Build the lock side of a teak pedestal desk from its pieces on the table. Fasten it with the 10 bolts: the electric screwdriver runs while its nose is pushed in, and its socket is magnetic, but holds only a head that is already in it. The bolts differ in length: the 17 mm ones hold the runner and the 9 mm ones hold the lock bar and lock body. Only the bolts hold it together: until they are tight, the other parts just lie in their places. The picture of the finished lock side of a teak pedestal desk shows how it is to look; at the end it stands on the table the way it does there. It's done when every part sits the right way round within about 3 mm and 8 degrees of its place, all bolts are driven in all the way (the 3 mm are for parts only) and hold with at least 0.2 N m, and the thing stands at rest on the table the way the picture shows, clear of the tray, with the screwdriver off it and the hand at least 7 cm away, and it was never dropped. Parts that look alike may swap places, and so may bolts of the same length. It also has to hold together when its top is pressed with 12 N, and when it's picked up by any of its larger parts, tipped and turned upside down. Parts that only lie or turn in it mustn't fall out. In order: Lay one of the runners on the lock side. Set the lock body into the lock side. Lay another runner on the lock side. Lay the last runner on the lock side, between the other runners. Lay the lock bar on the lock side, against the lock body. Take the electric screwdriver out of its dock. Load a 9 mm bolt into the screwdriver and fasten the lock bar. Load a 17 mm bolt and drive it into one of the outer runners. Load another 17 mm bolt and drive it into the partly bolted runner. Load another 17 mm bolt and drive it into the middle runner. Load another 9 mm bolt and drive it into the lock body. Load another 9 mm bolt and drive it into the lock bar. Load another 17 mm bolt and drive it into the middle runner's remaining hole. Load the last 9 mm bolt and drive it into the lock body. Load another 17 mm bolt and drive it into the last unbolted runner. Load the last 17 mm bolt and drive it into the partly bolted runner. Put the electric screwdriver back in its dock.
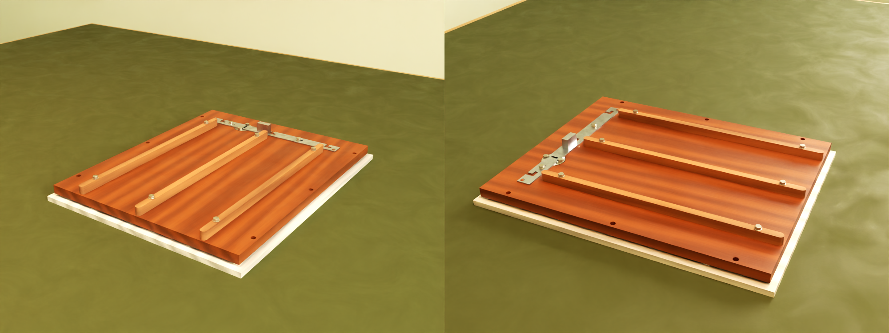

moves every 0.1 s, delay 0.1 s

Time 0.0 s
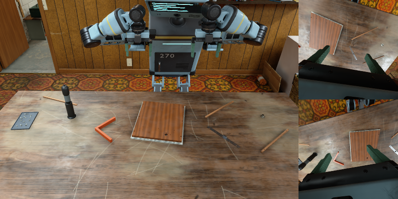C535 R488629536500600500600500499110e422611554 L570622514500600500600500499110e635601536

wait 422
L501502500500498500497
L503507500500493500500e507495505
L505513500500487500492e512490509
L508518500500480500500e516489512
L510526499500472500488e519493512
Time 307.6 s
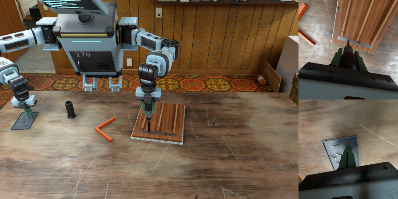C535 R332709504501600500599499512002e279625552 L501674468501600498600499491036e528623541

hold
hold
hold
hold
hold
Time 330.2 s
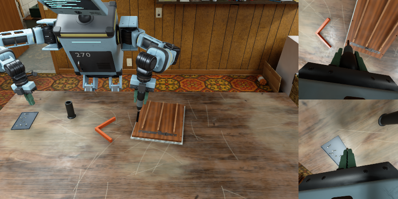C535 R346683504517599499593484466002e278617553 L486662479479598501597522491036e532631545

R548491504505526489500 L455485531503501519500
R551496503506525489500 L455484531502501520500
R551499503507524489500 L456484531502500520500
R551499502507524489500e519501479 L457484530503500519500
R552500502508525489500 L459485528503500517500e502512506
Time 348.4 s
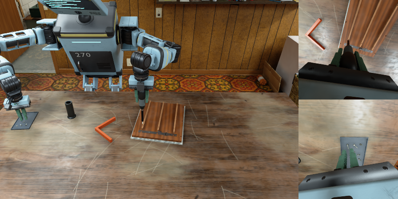C535 R333700488501600500404501471011e286619544 L493665479500600500600500491036e531628543

R500506501 L501502501
R500506500 L501502501
R500506500 L500501500
R500506501 L500501500
R500505501 L500501500
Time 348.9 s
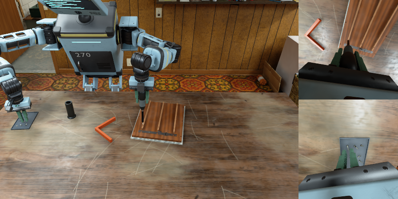C535 R333704489501600500404501471011e287620543 L493666479500600500600500491036e531629544

R501505500 L500501500
R501505500 L500501500
R500506500 L500501500
R499506500 L500501500
R500506500 L501501500
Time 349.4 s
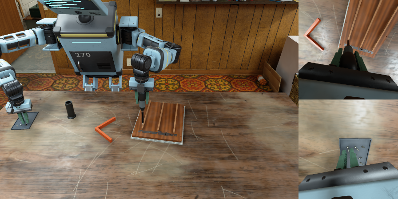C535 R333707489501600500404501471011e287622543 L493667479500600500600500491036e532629544

R500506500 L501501500
R500506500
R500504500 L500500500
R500503500 L501500500
L500500501
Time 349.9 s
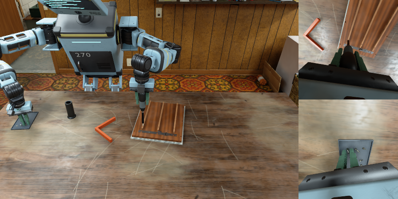C535 R334709488501600500404501471011e288623542 L493668479500600500600500491036e532629544

hold
L499500500
hold
hold
L500500500
L500502500
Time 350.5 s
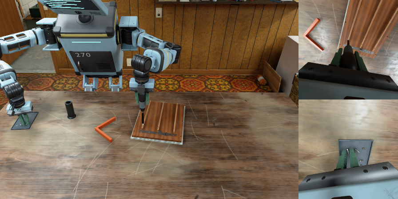C535 R334709488500600500404500471011e288623542 L493668479500600500600500491036e532629544

L500503500
L500503500
hold
L500501499
hold
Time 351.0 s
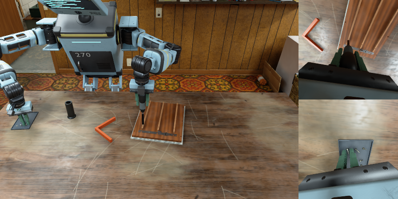C535 R334709488500600500404500471011e288623542 L493670479500600500600500491036e532630544

hold
L501500500
L501500501
hold
L499500501
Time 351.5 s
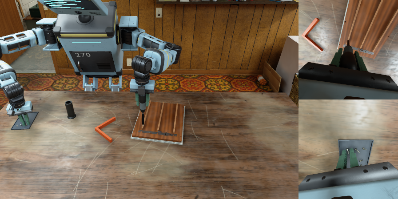C535 R334709488500600500404500471011e288623542 L494670479500600499600500491036e532630545

L498500500
L499500499
L500501499
L501501499
L501501500
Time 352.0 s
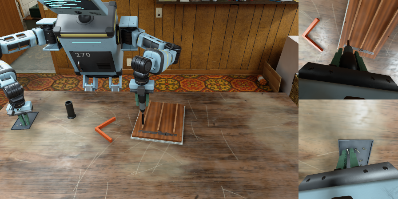C535 R334709488500600500404500471011e288623542 L493670479500600500600500491036e532630544

hold
L500502500
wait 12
R500501500500500500489
hold
hold
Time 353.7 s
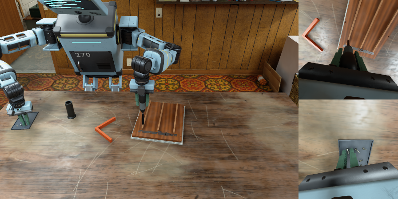C535 R333709488500600500404500471003e288623542 L493670479500600500600500491036e532630544

hold
hold
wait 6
L500503499
L499505499
L500505499
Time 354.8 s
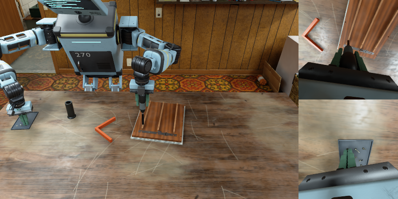C535 R333709489500600500404500471002e288623542 L493671479500600500600500491036e532630544

L500505500
L500505500
L500505501
L500506500
L499506500
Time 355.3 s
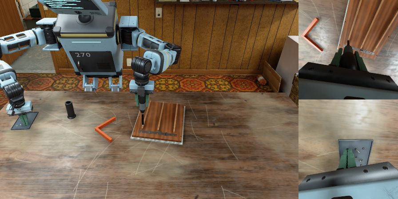C535 R333709489500600500404500471002e288623542 L493671479500600499600500491036e532631545

L499505499
L500506499
hold
L501506500
hold
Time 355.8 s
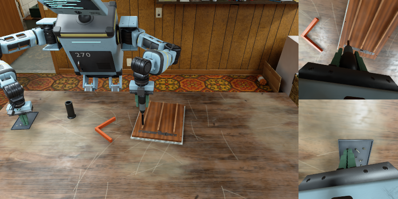C535 R333709489500600500404500471002e288623542 L493672479500600500600500491036e532631544

L500506501
hold
L499507500
hold
L500507499
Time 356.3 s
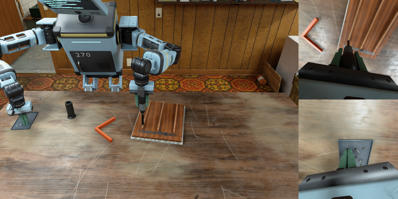C535 R333709489500600500404500471002e288623542 L493672479500600499600499491036e532631544

hold
hold
L500506500
hold
L500507500
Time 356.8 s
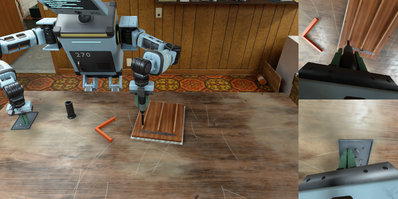C535 R333709489500600500404500471002e288623542 L493672479500600500600500491036e532631544

hold
hold
hold
hold
hold
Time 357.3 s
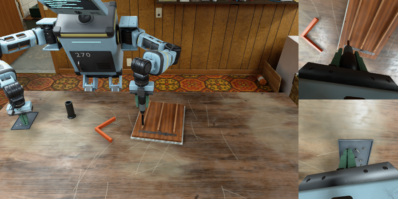C535 R333709489500600500404500471002e288623542 L493672479500600500600500491036e532631544

hold
L500507500
hold
hold
hold
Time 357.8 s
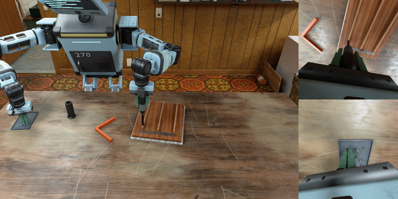C535 R333709489501600500404500471002e288623542 L493672479500600499600500491036e532631544

L500507500
hold
hold
hold
L500507500
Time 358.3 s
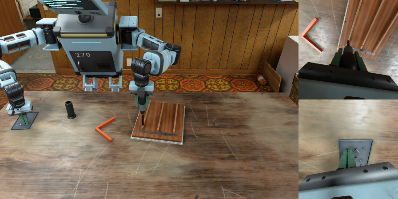C535 R333709489501600500404500471002e288623542 L493673479500600499600500491036e532631544

hold
hold
L500507500
hold
hold
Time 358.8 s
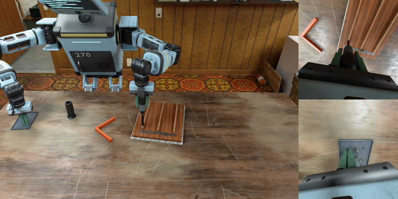C535 R333709489501600500404500471002e288623542 L493673479500600499600500491036e532631544

L500507500
hold
hold
L500507500
hold
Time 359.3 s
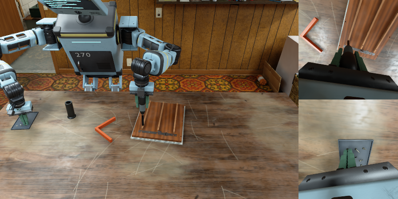C535 R333709489501600500404500471002e288623542 L493673479500600499600500491036e532631544

hold
L500507500
hold
hold
hold
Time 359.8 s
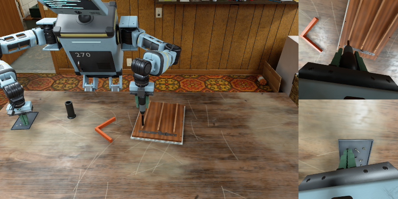C535 R333709489501600500404500471002e288623542 L493673479500600499600500491036e532631545

hold
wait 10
Le494524499
hold
R500500499 L500505500
R500499500 L500503499e501497500
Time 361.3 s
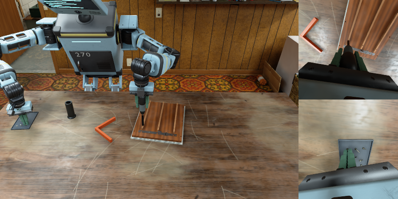C535 R333709489500600500404500471002e288623542 L493673479500600499600500491036e530637544

R500497500 L500501499
R500495499 L500499500e502494500
R501494499 L500500500
R500494500 L500500499
R500494499 L500500499
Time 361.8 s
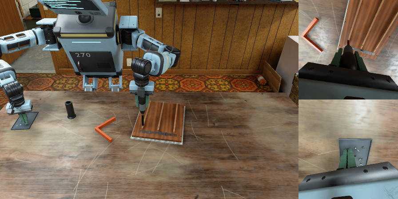C535 R333707489500600500404500471002e287622543 L493672479500600500600500491036e531634544

R500495499 L500500500
R500494500 L500499501
R500494501 L500499502
R500495501 L499498501
R500496500
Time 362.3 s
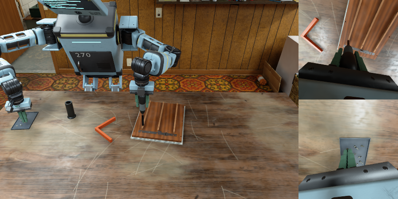C535 R334703489500600500404500471002e287621543 L493672479500600499600500491036e531634544

R500498500 L499497499
hold
L499496500
L500495501
hold
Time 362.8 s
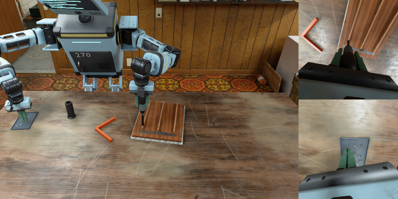C535 R334703489500600500404500471002e287620544 L493672479500600500600500491036e531634544

hold
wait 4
L499498499
L499499499
L500499500
L501499501
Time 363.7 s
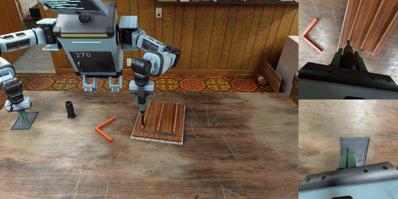C535 R334703489500600500404500471002e287620544 L493672479500600500600500491036e531634544

L501499501
L500500501
L499499501
L498499500
L499499499
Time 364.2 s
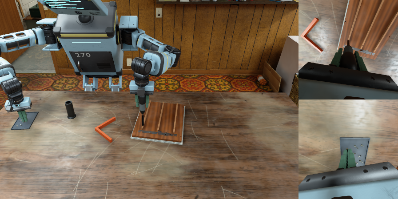C535 R334703489500600500404500471002e287620543 L493672479500600499600500491036e531634544

L501498498
L502498499
L502498501
L500497502
hold
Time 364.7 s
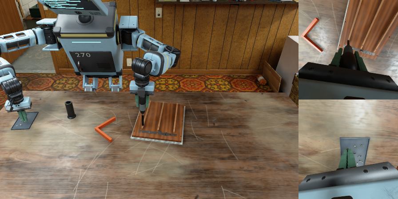C535 R334703489501600500404500471002e287620543 L493672479499600500600501491036e531634544

L499497500
L499498499
hold
L500498499
L501497500
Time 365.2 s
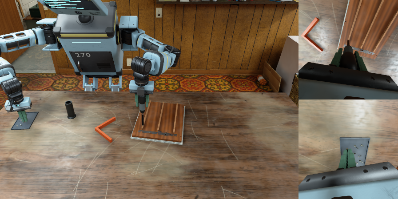C535 R334703489500600500404500471002e287620543 L493671479500600500600500491036e531634544

L500497501
hold
hold
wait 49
R502495501500498499500 L500496500
R504489501500496498500 L499492501e501491500
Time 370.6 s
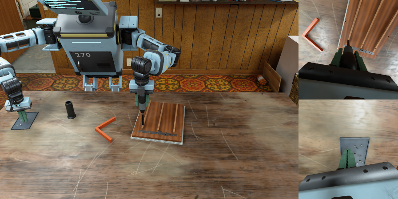C535 R334703489501600500404501471002e286620544 L493671479500600500600500491036e531634544

R509480502499493496500 L494487504500500502500e503487501
R515473503499490494500 L489484507501500506500
R519468505498487493500 L481483512502500510500
R522464506498485492500e496487506 L474482516501500513500
R528469508498484491500 L468484520502501516500
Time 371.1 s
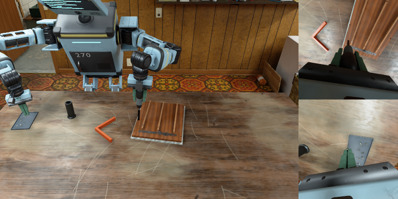C535 R342687491512599498414510451002e284615547 L485662484487599501599514491036e533630545

R536475508496483490500 L464484521502500518500
R543485510496483490500 L463487521502500518500
R547492511495483491500 L465487521502500518500
R551498512494483491500e511502488 L465487521503500518500
R553499513493483490500 L463486522502500519500
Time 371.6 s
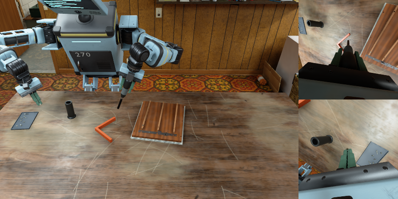C535 R363679496528596497434517427002e288615543 L467656494458591504590542492036e535634549

R554499513493484490500 L463485521502501519500
R554499512493484490500e519505483 L466486520502501518500
R554500511492484490500 L470491516502500514500
R553499511491484490500 L476496512501500510500
R551498512490485491500 L483499507501500507500
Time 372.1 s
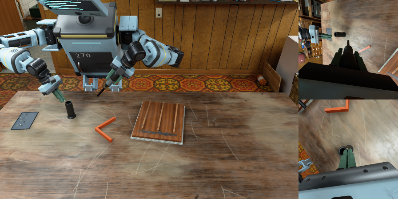C535 R393679502546588495463515408002e298618534 L449650504433574507574567493036e536640551

R548500512491486492500 L490503503
R543499511492488492500e523505487
R538499510492490493500 L499500500
R528498508493492495500
R517500505496495496500
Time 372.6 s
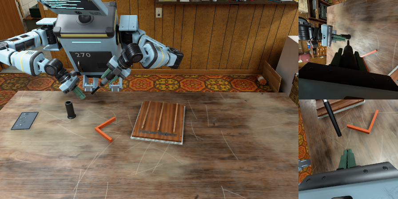C535 R417679509560580494488502401002e310622527 L446650505430571508571570494036e535640551

R508498502
hold
hold
hold
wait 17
R502499499
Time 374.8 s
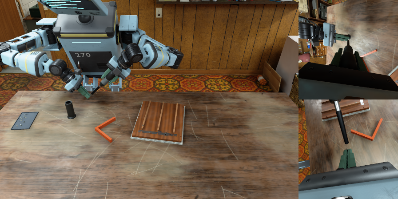C535 R419678509562579494489501401002e311622527 L445650505430571508571570494036e535640551

R503496498
R505494497
R505493497
R504494498
R503496499
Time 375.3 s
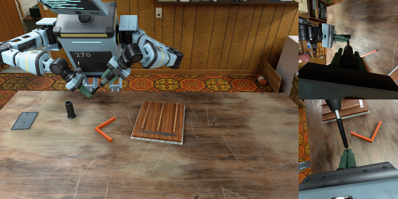C535 R422675508562579494490501401002e313621526 L446650505430571508571570494036e535640551

R502497499
R502497499
R502497499499500500500
R502497500
R503496500
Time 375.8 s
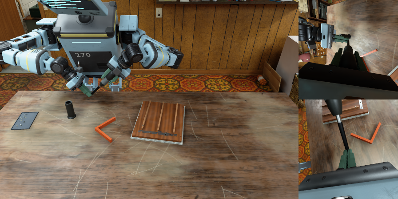C535 R422674508561579494490500401002e314620525 L446650505430571507571570494036e536640551

R504496500
R504497500
R504497499
hold
hold
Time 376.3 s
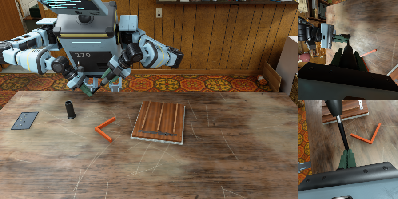C535 R423674508561579494489500401002e315620525 L446650505431572507571570494036e536640551

hold
R502498501
R500500501
R498502501
hold
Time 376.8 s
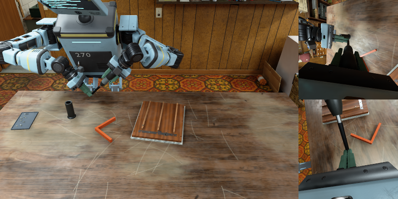C535 R423674508561579494490500401001e314620525 L446650505430571507571570494036e536640551

hold
hold
hold
hold
hold
L499500500500500501500
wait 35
R501500500500500500515
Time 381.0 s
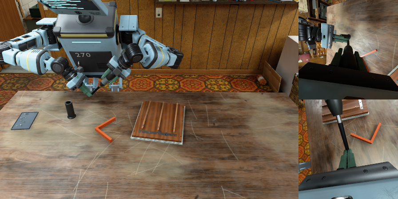C535 R423675508561579494489500401001e314621525 L446650505430571508571570494036e535640551

R501500500500500500506
R500500500500500499503
hold
R497501500
R494501501501501501500 L503497500
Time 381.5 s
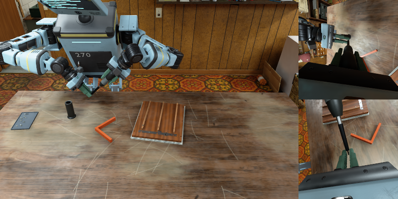C535 R422675508562579494489500401008e313621525 L445651505430571508571571494036e535640551

R489502501503503501500 L507495501500500499500
R481501500507509501503e486496507 L514495503499500497500
R473501500511515502500 L521497506499500494500
R467500500516522504500 L530500510499500490500
R462500499520528505500 L537504514499500487500
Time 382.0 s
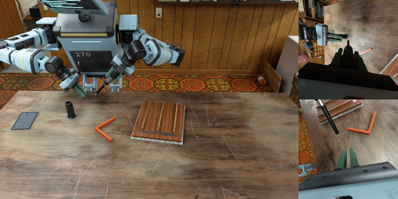C535 R411675508557582494467516407011e305619530 L455650508437577507577563493036e539637555

R458500497521532505500 L541507518498500484500
R456501497522535506500e477490516 L543510521498500482500
R455501497521536506500 L542511521498500482500
R455500497520536506500 L540511520499500483500
R454500498519537506500e479491519 L540511520499500482500
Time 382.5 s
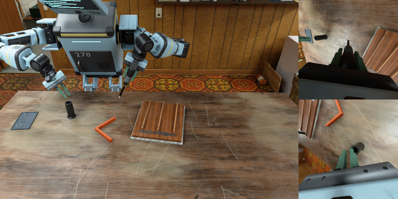C535 R387675506545589495418539458011e292615539 L477655519464593503593536491036e548631568

R455500498518537506500 L541511521498500481500
R456501498517538506500 L541511522498500482500
R456501498516539507500 L539512521499500483500
R456501498514539507500e486493518 L531512517499500487500
R457501498513539507500 L522511511499500491500e505493519
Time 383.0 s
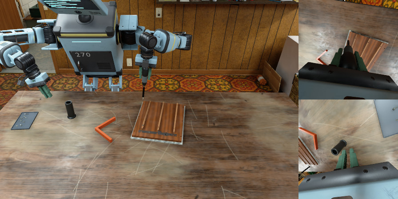C535 R360676505529596496414528543011e282612550 L499663530497600500599503491036e553626583

R457501497512539507500 L512509506500500494500
R456501496511540507503 L505506502
R458508497510540507500 L501505501
R461511497508540507496
R467519498507540507500
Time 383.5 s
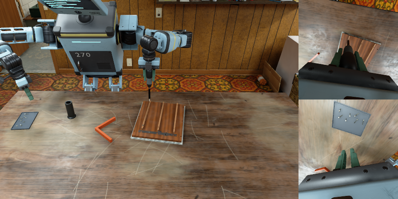C535 R340678503516599498460508591010e276611558 L501665531500600500600500490036e554625586

R473527499506541508500
R478533499504539507500e501506496
R482536499503535507500
R486532499502528506500
R491526500501521504500
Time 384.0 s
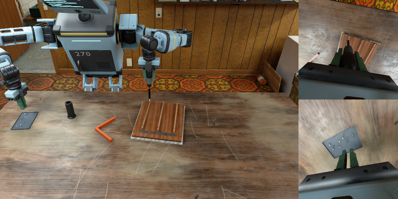C535 R327697503502600500529499596011e277615556 L502665531500600501600500491036e554624586

R495516500500512502500
R498510500500505501500
hold
hold
hold
